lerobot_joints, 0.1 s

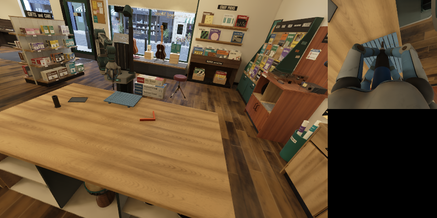R joints 11 -65 -12 130 3 61 -66, 380 168 204, 2 -1 -100, -46 89 -2, 25, tips 0 -23 156, 23 0 155, 0 22 156, -21 0 156. Torso joints 554. Base. Camera 1580 959 695, -84 -16 -51, -24 96 10
{"j1.pos": 11.0, "j2.pos": -64.8, "j3.pos": -11.6, "j4.pos": 129.9, "j5.pos": 2.7, "j6.pos": 61.4, "j7.pos": -66.0, "grip.pos": 16, "thumb_x.pos": 0.0, "thumb_y.pos": -22.7, "thumb_z.pos": 155.6, "index_x.pos": 22.8, "index_y.pos": 0.0, "index_z.pos": 155.1, "middle_x.pos": 0.0, "middle_y.pos": 21.6, "middle_z.pos": 156.1, "ring_x.pos": -21.3, "ring_y.pos": 0.0, "ring_z.pos": 156.0, "t1.pos": 554.2, "forward.pos": 0.0, "left.pos": 0.0, "turn_left.pos": 0.0}

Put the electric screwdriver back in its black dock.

{"j1.pos": 14.0, "j2.pos": -60.1, "j3.pos": -10.6, "j4.pos": 126.7, "j5.pos": 5.3, "j6.pos": 62.7, "j7.pos": -64.2, "grip.pos": 7, "thumb_x.pos": -1.0, "thumb_y.pos": -7.7, "thumb_z.pos": 148.4, "index_x.pos": -5.2, "index_y.pos": -2.0, "index_z.pos": 138.1, "middle_x.pos": -4.0, "middle_y.pos": -3.4, "middle_z.pos": 142.1, "ring_x.pos": 4.7, "ring_y.pos": -2.0, "ring_z.pos": 141.0, "t1.pos": 554.3, "forward.pos": 0.0, "left.pos": 0.0, "turn_left.pos": 0.0}
